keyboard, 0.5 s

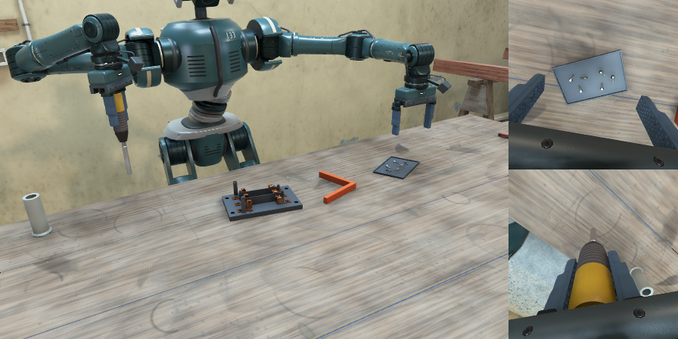R -347 252 943, 0 100 0, -22 0 -98, 35. L 446 383 1137, 0 100 0, -92 0 -39, 110. Base. Camera 529, -2 40 92, 100 6 0

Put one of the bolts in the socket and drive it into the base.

R> d107 f2 w30 q33 x14
